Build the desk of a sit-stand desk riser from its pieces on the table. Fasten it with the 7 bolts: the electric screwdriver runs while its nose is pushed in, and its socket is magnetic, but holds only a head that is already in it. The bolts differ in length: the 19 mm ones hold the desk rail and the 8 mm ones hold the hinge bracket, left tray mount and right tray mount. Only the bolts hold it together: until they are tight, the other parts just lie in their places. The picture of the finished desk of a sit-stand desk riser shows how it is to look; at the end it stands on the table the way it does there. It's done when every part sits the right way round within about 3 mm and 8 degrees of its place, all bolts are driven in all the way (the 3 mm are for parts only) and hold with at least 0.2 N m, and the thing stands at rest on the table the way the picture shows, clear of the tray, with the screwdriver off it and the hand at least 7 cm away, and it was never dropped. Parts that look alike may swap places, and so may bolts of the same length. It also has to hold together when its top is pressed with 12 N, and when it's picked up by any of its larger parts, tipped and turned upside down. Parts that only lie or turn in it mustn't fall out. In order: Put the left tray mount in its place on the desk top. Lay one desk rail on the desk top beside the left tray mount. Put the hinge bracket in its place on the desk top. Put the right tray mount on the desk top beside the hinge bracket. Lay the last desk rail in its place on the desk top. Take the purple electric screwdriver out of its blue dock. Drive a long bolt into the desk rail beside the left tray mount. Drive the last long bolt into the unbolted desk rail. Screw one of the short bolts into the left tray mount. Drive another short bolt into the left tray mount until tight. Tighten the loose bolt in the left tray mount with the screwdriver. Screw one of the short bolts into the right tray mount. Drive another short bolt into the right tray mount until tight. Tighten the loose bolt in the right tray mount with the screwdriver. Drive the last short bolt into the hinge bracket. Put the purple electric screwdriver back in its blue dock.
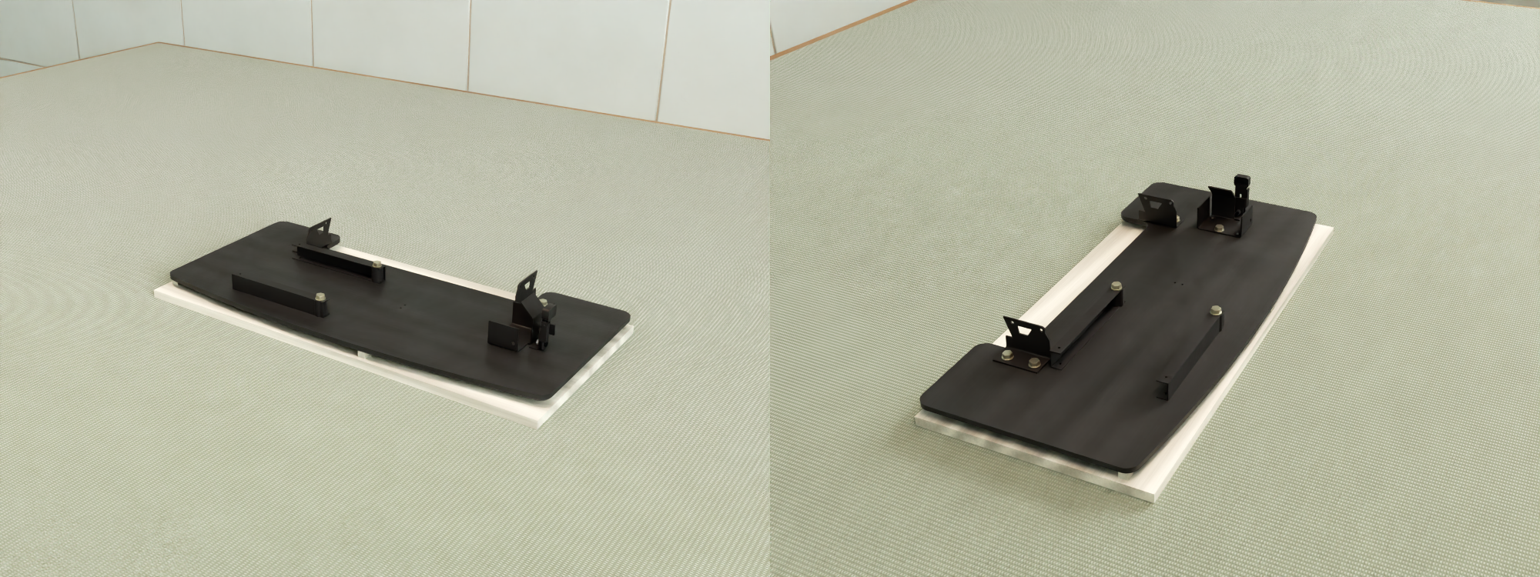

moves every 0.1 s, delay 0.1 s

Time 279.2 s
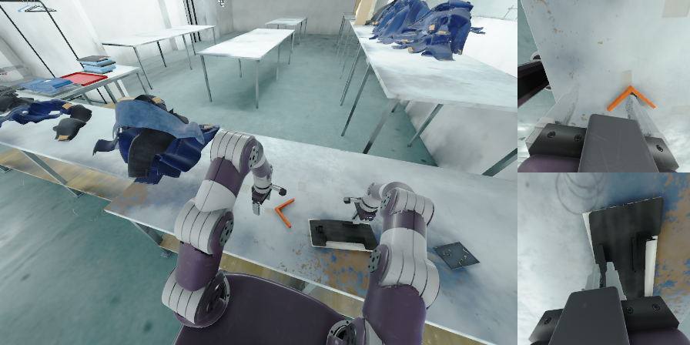C546 R618697355500600501491501400013e591596307 L502675362500600500551500586088e485563323

hold
R499496499 L499497500
R499490499 L499491500e501492502
R499483499 L499483499e502483502
R499477499 L499476499e502477502
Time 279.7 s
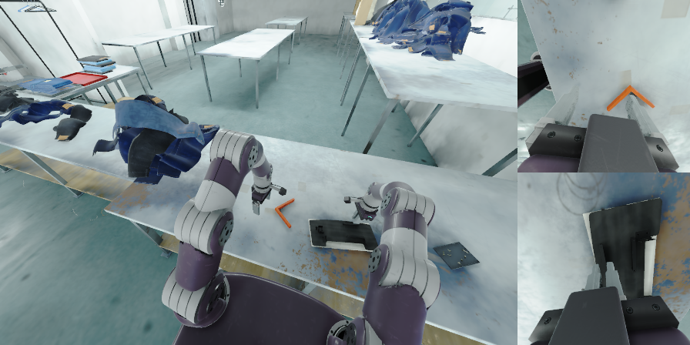C546 R618697355500600501491501400013e591595307 L502675362500600500551500586088e485562323

R499472499e500475501 L499472499e501474501
R499468500e500471501 L499469499e501471501
R499468499e500471501 L500469499e501470501
R499470499e500473501 L500471499e502471502
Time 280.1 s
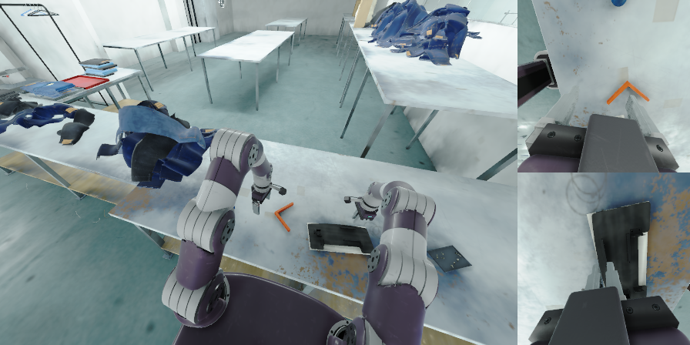C546 R618695355500600501491501400013e591593307 L502673362500600500551500586088e485559323

R500473499e501476501 L499474499e501475502
R500480499 L499480499e501481502
R499488499 L499488499
R499494499
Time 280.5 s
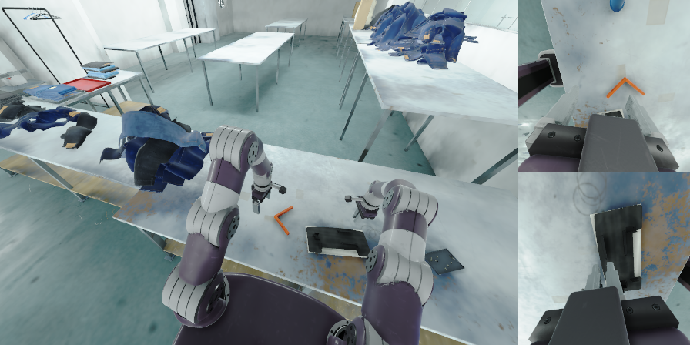C546 R618695355500600501491501400013e591594307 L502673362500600500551500586088e485560323

R499498499
hold
hold
hold
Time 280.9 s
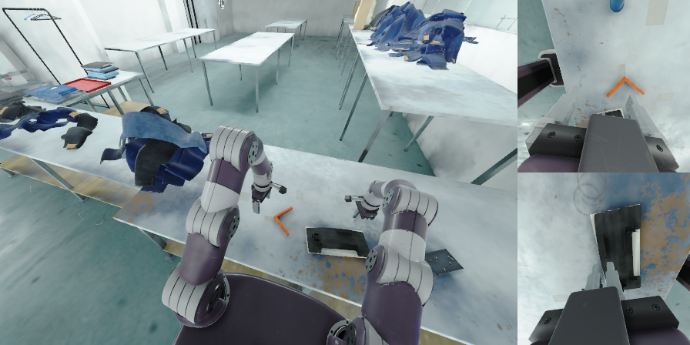C546 R618694355500600501491501400013e591593307 L502672362500600500551500586088e485560323

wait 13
L499499499501500500497
L494499502501504500500
L487500506500510500495
L477501512500519500500
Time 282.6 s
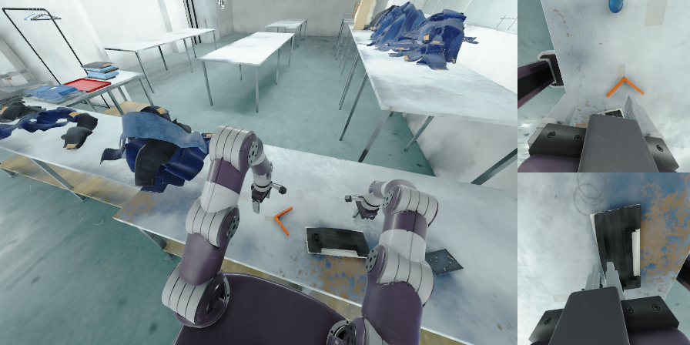C546 R618694355500600501491501400013e591593307 L501672363500600500555500584080e484560323

L468502519500527500494
L461502523500533500500
L457501524501535500494
L456501524501536501500
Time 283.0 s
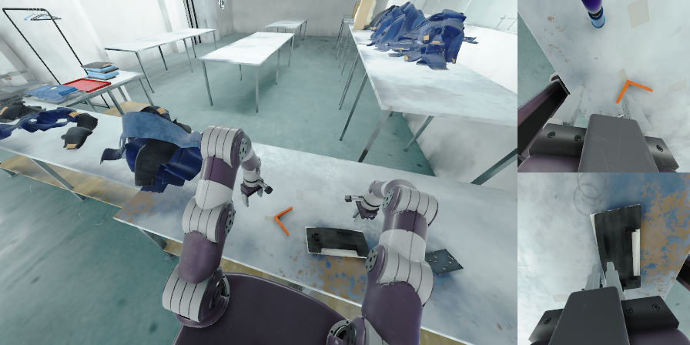C546 R618694355500600501491501400013e591593307 L487673372501600500584499555068e475563328

L456501525501536501494
L457501525501537501500
L458502525501536501497
L461503522500533501500
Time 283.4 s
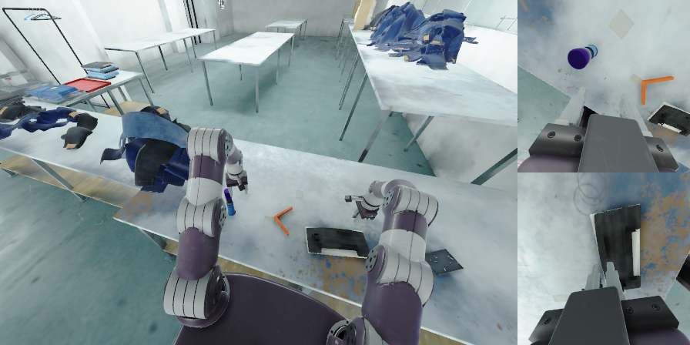C546 R618694355500600501491501400013e591593307 L469674383501600500600499505059e465568334

L467503518500527501500
L478507512501518500500
L489511506501509500500
L497509501501504501500
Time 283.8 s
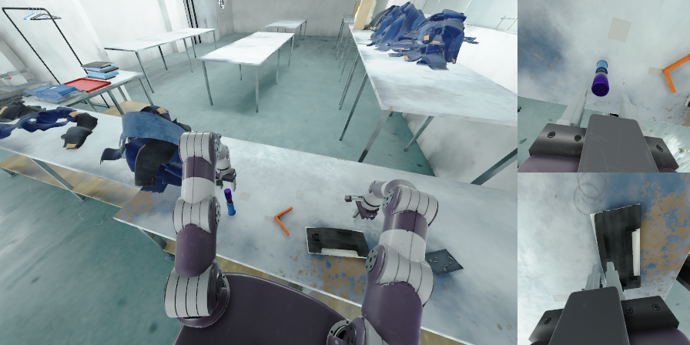C546 R618694355500600501491501400013e591593307 L458677389501600500596499471059e460574338

L500503499501501501503
hold
L500499499500500500496
L500499499500500500500
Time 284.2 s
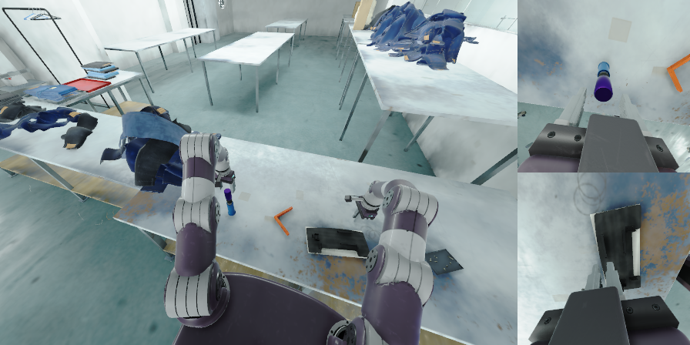C546 R618694355500600501491501400013e591593307 L457679390500600500595500469062e459574338

hold
L500499499
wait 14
L500501499
L500507499
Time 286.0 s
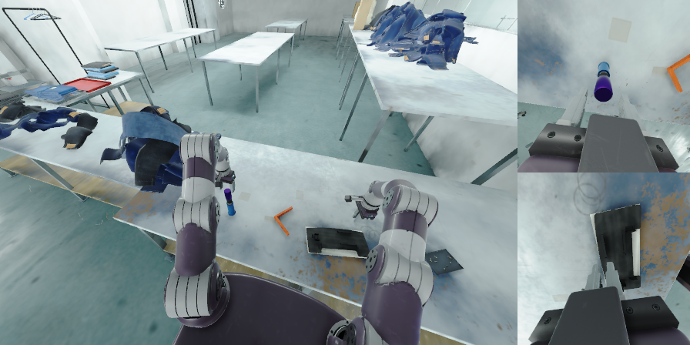C546 R618694355500600501491501400013e591593307 L458679390500600500595500469058e460574338

L500515499
L500525499
L500533498
L500535499
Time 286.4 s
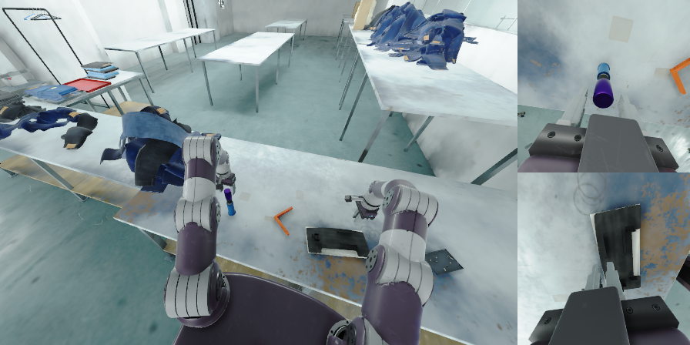C546 R618694355500600501491501400013e591593307 L458687390500600500595499469058e459581342

L500532499
L500525498
L500517498
L500508499
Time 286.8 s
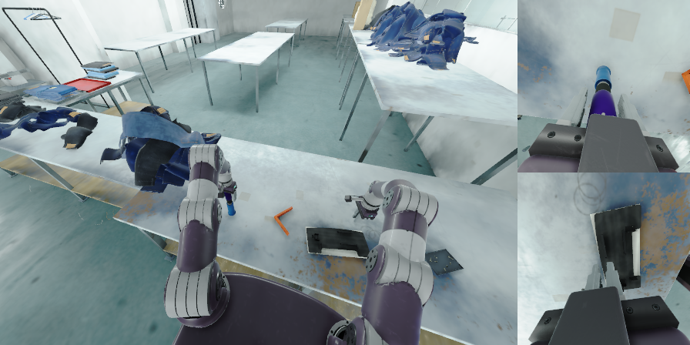C546 R618694355500600501491501400013e591593307 L458700389501600500595499469058e459589345

hold
hold
L500499499500499500460
L500499499500499500460
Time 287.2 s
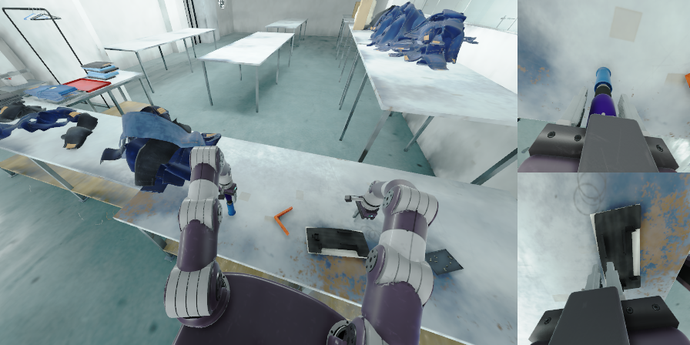C546 R618694355500600501491501400013e591593307 L458701390500600500595500469058e459590345

L500499499500500500460
L500499498500500500463
hold
hold
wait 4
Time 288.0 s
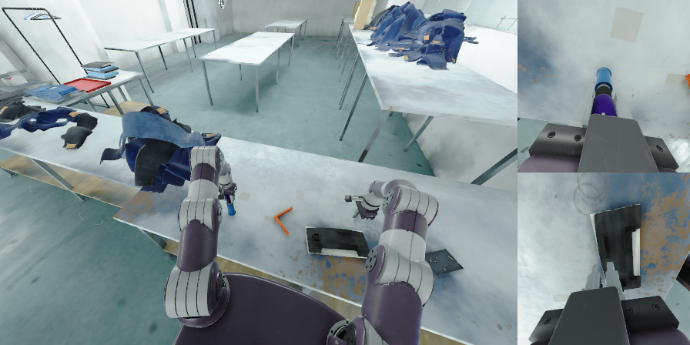C546 R618694355500600501491501400013e591593307 L457701390500600500595500470037e459590345

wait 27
R499498499500501500500 L500498498
R496496499500505500500 L500491498
R492494499500511500500 L500482498
R487491498500520500500 L500470499
R482487499500527500500 L500461499
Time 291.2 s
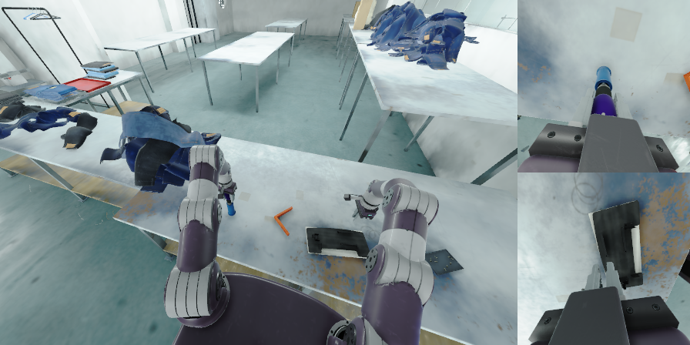C546 R616693355500600501480501402013e589590307 L457697389500600500595500470037e459585343

R479485500500531500500 L500457499
R478485500500533500500 L500457500
R477485500500534501500 L500458500
R477485500500535501500 L500460500
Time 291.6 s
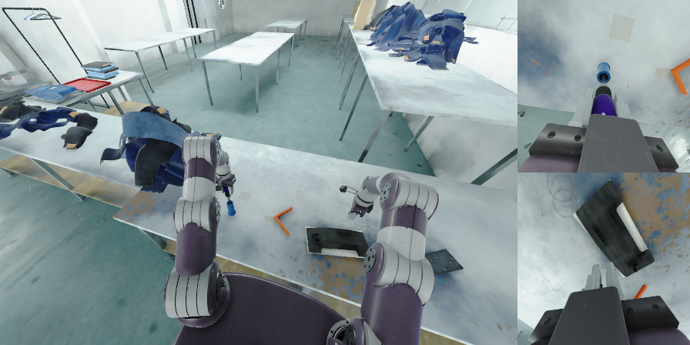C546 R607687355501600501438501422013e584583307 L458680389500600500595500470037e460573337

R478486500500532500500 L500468499
R481487500499529500500 L500477500
R486489500499522501500 L500488500
R491493500500515501500
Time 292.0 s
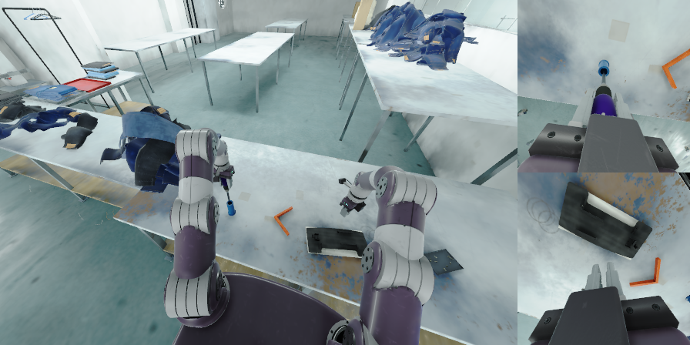C546 R599681356500600500410500457013e579578307 L458669390500600500595500470037e460568334

R495496499500507500500 L501498499
R499498498500502500500
hold
hold
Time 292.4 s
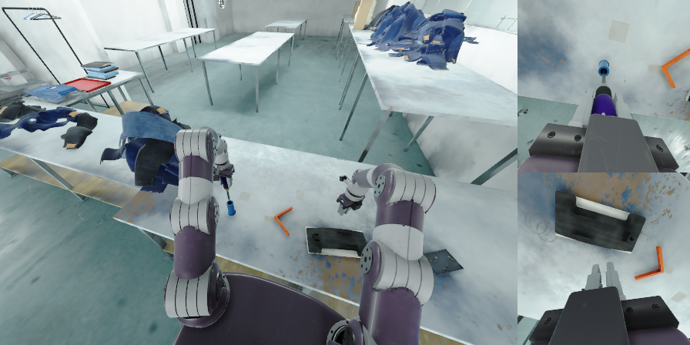C546 R597680356500600500406500466013e578577306 L458668389500600500595500470037e460568334

hold
hold
B500495500
B500488500
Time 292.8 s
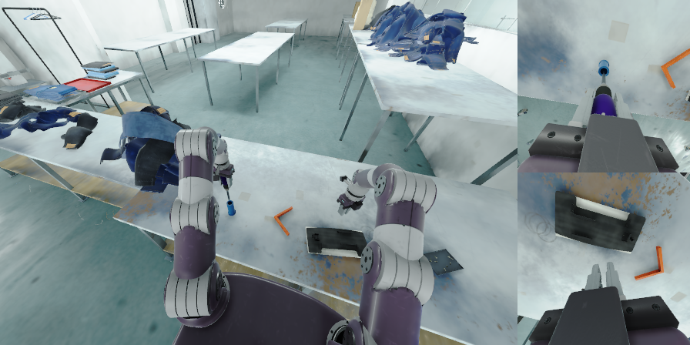C546 R597680356500600500406500465013e579577306 L458669389500600500595500470037e461568334

R502500498 B500479500
B500471500
R503500498 B500463500
B500456500
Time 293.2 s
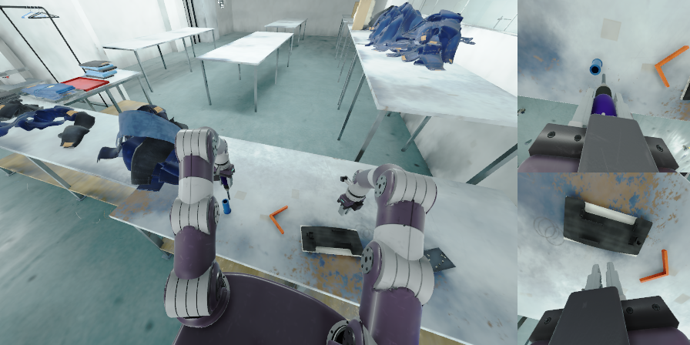C546 R598680356500600500406500465013e579578306 L458668389500600500595500470037e461568334

B500449500
B500443500
B500438500
B500434500
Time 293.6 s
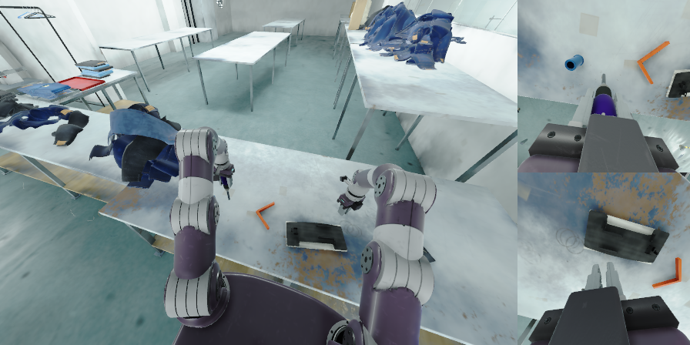C546 R597680356500600500406500465013e579578306 L458669389500600500595500470037e461568334

B500431500
B500429500
B500428499
B501428499
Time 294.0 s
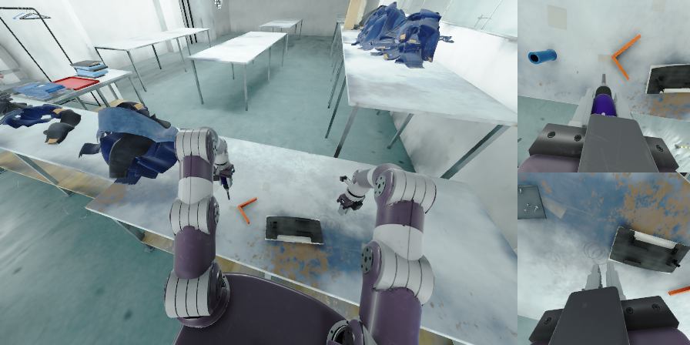C546 R597680356500600500406500465013e578578306 L458668390500600500595500470037e460568334

B501428500
B500429500
B500432500
B500436500
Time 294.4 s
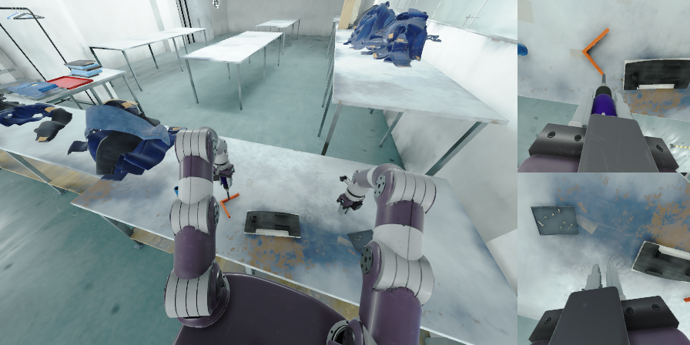C546 R597680356500600500406500465013e578577306 L457668389500600500595500470037e460568334

B500442500
B500447500
B500453500
B500460500
